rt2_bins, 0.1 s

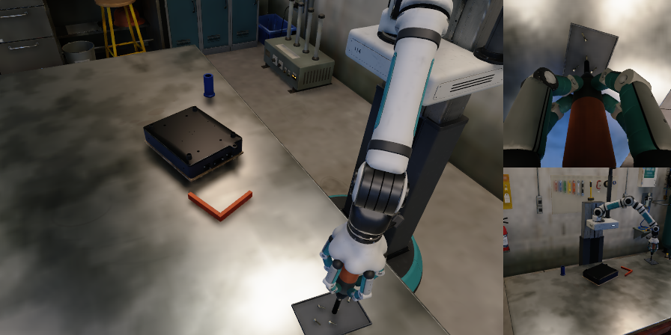R 517 445 134, 0 -1 -100, 71 70 0, 31, tips 0 -21 146, 21 -7 146, 13 20 146, -14 20 145, -22 -7 146. Base. Camera 874 729 773, -34 -68 -65, -90 43 2

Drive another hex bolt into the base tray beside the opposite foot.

0 124 131 128 128 128 99 230 128 128 128 128 128 128 128 128 128 128 128 128 128 128 128 128 128 128
